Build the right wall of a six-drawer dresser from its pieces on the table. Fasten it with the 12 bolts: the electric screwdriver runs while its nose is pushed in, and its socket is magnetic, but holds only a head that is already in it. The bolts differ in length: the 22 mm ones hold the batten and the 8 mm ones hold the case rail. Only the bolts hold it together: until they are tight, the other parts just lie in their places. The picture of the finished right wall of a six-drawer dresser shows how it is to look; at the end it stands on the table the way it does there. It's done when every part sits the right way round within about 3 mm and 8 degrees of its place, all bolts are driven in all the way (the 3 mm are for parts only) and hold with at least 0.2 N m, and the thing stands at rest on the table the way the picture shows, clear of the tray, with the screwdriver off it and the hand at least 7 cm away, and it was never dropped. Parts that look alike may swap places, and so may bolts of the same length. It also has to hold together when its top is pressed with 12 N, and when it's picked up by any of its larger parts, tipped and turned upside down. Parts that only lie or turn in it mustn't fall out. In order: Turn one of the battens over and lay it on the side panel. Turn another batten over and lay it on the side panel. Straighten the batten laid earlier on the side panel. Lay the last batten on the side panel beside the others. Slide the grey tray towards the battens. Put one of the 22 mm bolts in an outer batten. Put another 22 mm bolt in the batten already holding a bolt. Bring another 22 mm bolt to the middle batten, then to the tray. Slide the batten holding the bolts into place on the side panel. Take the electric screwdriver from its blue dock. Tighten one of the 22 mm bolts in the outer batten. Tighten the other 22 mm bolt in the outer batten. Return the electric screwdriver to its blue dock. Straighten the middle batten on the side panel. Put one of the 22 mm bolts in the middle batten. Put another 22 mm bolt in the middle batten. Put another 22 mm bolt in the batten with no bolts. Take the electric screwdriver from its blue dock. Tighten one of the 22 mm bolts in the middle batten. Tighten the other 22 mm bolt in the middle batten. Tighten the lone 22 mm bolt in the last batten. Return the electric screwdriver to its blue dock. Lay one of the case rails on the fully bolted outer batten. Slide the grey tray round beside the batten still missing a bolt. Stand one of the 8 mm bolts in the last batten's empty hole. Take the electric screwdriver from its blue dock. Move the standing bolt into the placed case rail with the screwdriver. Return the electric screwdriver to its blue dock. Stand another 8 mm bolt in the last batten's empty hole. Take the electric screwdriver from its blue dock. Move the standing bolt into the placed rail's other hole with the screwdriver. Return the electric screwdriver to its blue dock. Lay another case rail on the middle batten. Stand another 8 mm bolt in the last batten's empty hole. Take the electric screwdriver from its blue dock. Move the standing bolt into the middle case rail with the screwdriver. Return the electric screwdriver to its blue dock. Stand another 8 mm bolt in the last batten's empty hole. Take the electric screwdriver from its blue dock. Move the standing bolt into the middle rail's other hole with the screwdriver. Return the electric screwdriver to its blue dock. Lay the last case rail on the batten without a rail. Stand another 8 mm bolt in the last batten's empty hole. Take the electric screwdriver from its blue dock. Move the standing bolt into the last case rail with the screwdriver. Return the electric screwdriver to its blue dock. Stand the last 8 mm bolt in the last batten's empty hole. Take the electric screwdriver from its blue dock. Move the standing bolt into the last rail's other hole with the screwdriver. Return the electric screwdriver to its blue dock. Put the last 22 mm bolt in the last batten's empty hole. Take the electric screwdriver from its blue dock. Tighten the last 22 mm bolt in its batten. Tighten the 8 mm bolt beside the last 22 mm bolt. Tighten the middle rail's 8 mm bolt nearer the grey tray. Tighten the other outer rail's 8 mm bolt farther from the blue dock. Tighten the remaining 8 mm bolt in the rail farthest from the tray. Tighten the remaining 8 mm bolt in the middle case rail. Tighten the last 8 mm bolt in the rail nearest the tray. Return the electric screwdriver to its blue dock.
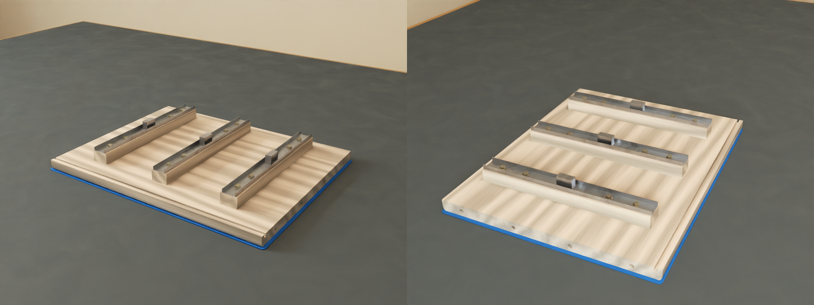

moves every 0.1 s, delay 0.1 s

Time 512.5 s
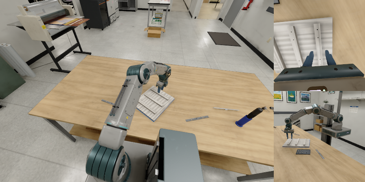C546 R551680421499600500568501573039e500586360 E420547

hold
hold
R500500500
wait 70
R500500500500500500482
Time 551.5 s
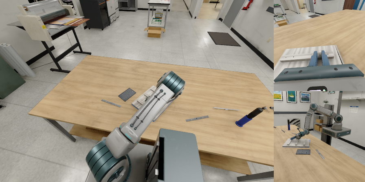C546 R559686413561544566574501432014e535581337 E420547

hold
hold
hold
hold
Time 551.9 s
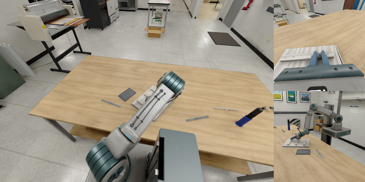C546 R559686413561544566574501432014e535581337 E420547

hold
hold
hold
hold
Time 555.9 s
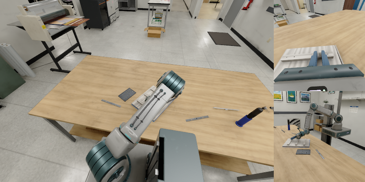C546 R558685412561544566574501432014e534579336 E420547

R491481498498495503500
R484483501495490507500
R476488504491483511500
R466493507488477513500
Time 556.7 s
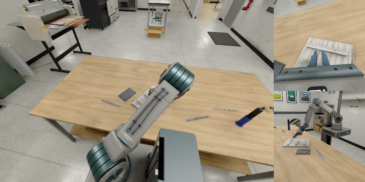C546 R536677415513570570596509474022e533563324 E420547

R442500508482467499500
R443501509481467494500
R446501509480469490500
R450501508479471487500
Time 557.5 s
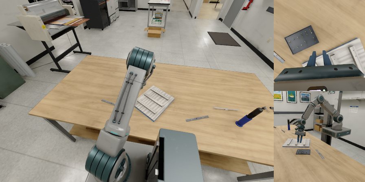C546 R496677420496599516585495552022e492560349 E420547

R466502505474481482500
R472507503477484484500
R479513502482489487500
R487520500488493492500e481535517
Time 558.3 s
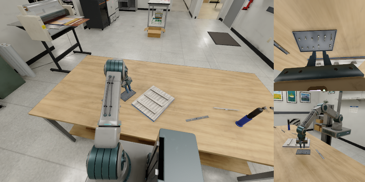C546 R481686422526594478564501577022e471582363 E420547

hold
hold
hold
hold
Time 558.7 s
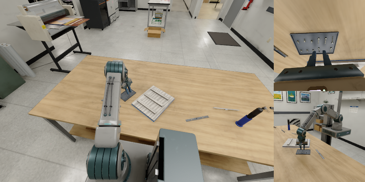C546 R481689422526594478564501577022e471584364 E420547

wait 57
R500500500500500500487
R500501500
R499503499
R499504499500501500500
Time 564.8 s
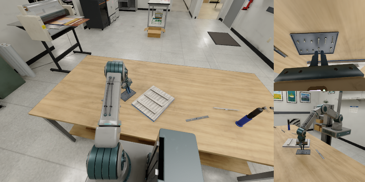C546 R481690422526594478564501576008e471584364 E420547

R499504500
R500504501
R500504500
R500504499
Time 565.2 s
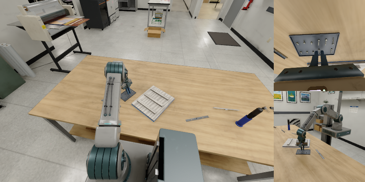C546 R480692422525594478565501576008e471585364 E420547

R500504499
R500504500
R500504500
R500503500
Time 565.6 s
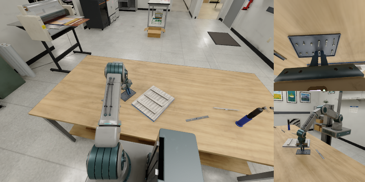C546 R480693422525594478565501576008e471586364 E420547

R500503500
R500502500
R500503500
hold
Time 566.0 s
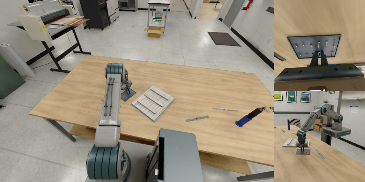C546 R480694422525594478565501576008e471587365 E420547

R500502500
R500500500
hold
hold
hold
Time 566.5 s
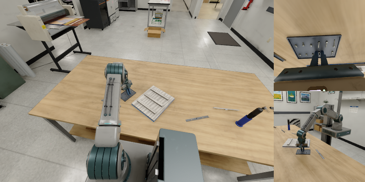C546 R480694422525594478565501576008e471587365 E420547

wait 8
R500500500500500500492
hold
hold
hold
hold
hold
hold
hold
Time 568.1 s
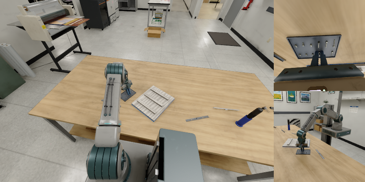C546 R480694423525594478565501576006e471587365 E420547

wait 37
R500497499
R500493499
R500487500
R501484500501501501500
R504482500505503503500
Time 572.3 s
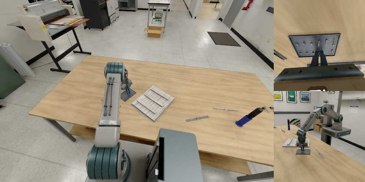C546 R480691422525594478565501576006e471584364 E420547

R509482500510507507500
R514484500517511511500
R520487501522515515500
R524489501525518517500
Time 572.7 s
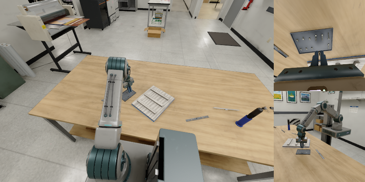C546 R484685422516598489572497570006e477574359 E420547

R528490502526520518500
R530492501525522518500
R532493499525524518500
R534493499524526516500
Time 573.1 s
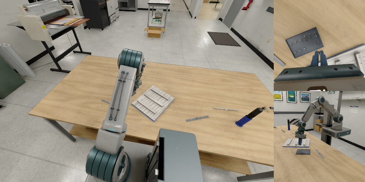C546 R496681423491596526591497542006e501560346 E420547

R536492499522528514500
R538492499520529511500
R539493498520531508500e538506477
R539493499519532503500e522505486
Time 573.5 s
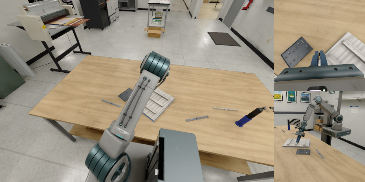C546 R510678423492581558600507504006e521561334 E420547

R537493499518533498500
R536494499516533493500
R533495499515532489500
R528499499514529486500
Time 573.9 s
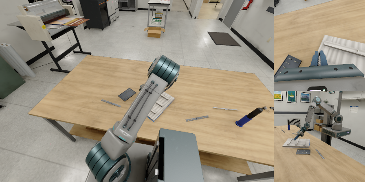C546 R525675422525564572592508461006e520563337 E420547

R522503498513526485500
R514509499510519487500
R508513500507512491500
R504514500503506495500
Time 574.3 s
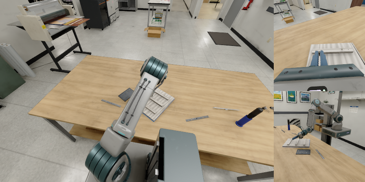C546 R533677422555547569577502436006e516570345 E420547

R501512500
R500506500
R499503500
hold
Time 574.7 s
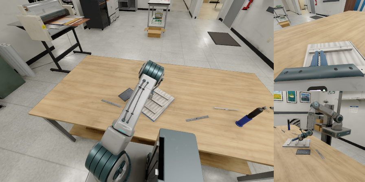C546 R534681422561543567574501432006e514576349 E420547

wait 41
R501500500
R502500502
R504501504
R504501504
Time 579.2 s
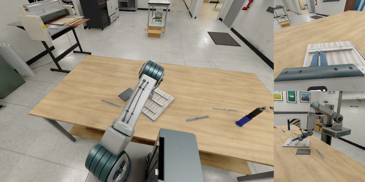C546 R534681422561543567574501432006e515576349 E420547

R505500504
R505499504
R505500504
R504501503
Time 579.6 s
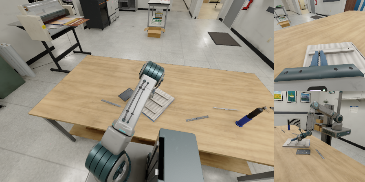C546 R536682424561543567574501432006e515577349 E420547

R504501504
R504500504501500500500
R504500504
R504500504
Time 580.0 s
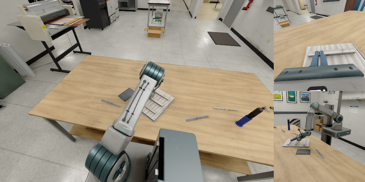C546 R538682425561543567574501432006e515578349 E420547

R504500505
R505500504
R505500504
R504499504
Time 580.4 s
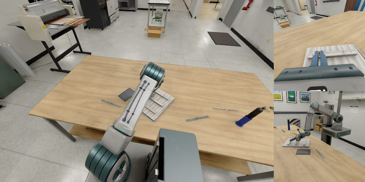C546 R539682427561542567574501432006e516578350 E420547

R503499504
R504499504
R504500504
R502502502
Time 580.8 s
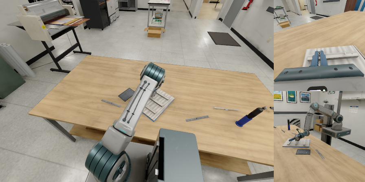C546 R541682429561542567574501432006e516579350 E420547

R500503500
R499503500
R500503500
R500503500
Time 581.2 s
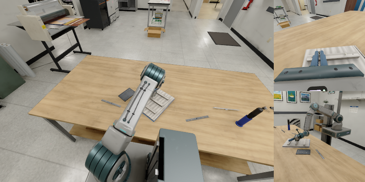C546 R542683429561542567574501432006e517580350 E420547

R500502500
R500502500
R500502500
R500502500
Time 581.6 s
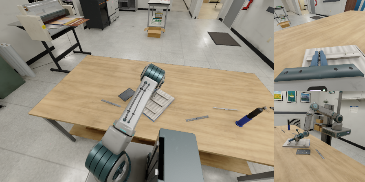C546 R542684430561542567574501432006e517581350 E420547

R500502500
hold
R500500500
hold
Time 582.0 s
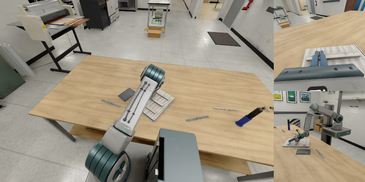C546 R542684430561542567574501432006e517581351 E420547

hold
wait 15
R500499499
hold
R500499500
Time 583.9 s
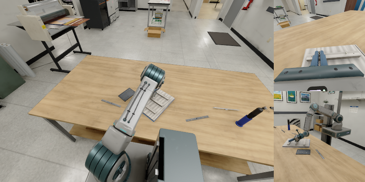C546 R542684429561543567574501432006e517581350 E420547

hold
R500501501
R500502500
hold
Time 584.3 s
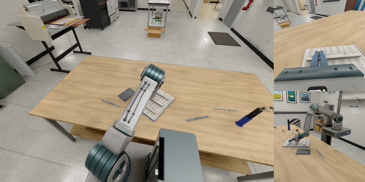C546 R542684430561542567574501432006e517581351 E420547

R500502499
R500503500
R500500500
hold
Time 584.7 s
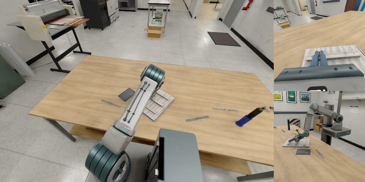C546 R542684430561542567574501432006e517582351 E420547

hold
hold
hold
hold
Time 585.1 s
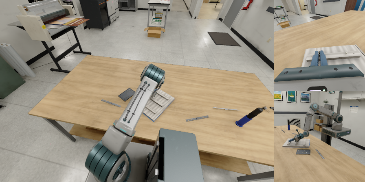C546 R542684430561542567574501432006e517581350 E420547

hold
hold
hold
hold
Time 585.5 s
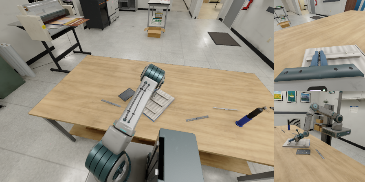C546 R542684430561542567574501432006e517581350 E420547

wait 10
R499499500
hold
R499500500
hold
R500501500
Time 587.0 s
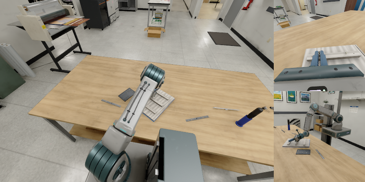C546 R541684430561543567574501432006e517581351 E420547

R500501500
R500502500
R500503500
R500500500
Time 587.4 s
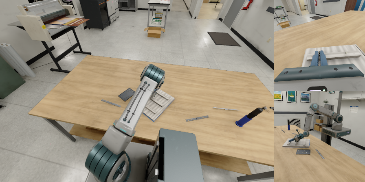C546 R541684430561542567574501432006e517582351 E420547

hold
hold
hold
hold
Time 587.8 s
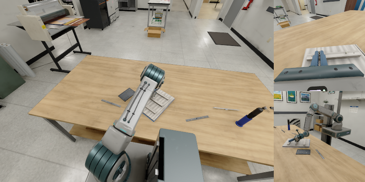C546 R541684430561543567574501432006e517581351 E420547

hold
hold
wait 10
R499499500
R499498500
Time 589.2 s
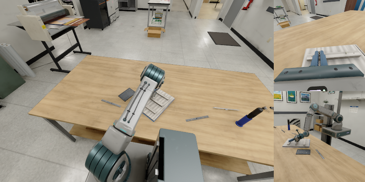C546 R541684430561542567574501432006e516581351 E420547

hold
R501500500
hold
R500501500
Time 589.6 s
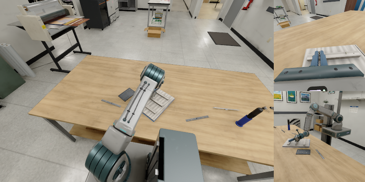C546 R541684430561542567574501432006e516581350 E420547

R499502500
hold
R500500500
hold
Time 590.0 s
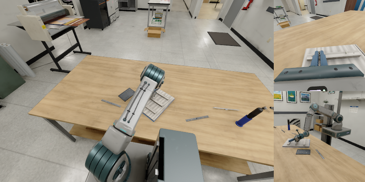C546 R541685430561542567574501432006e516581351 E420547

hold
hold
hold
hold
hold
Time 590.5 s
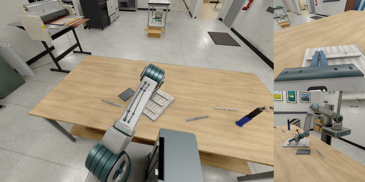C546 R541684430561542567574501432006e516581351 E420547

hold
hold
hold
hold
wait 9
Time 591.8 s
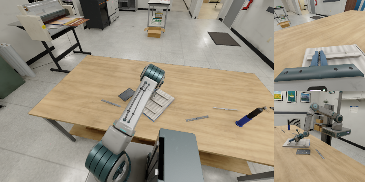C546 R541684430561542567574501432006e516581351 E420547

R500499500
hold
R500498500
R500499500
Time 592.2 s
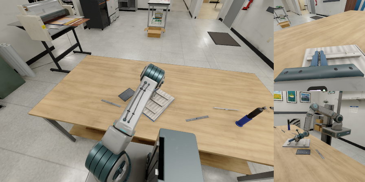C546 R541684430561542567574501432006e516581350 E420547

R500500500
R500502500
R500502500
R500502500
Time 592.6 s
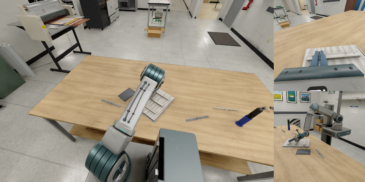C546 R541684430561542567574501432006e516581351 E420547

R500502500
R500503500
R500500500
hold
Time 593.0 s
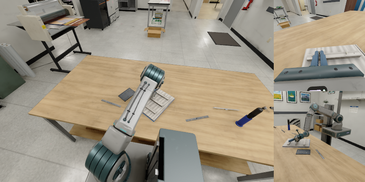C546 R541684430561542567574501432006e516582351 E420547

hold
hold
hold
hold
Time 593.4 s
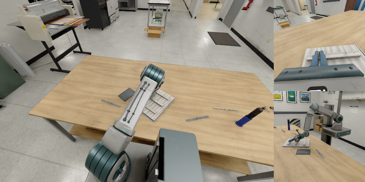C546 R541684430561542567574501432006e516581351 E420547

hold
hold
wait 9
R500499500
hold
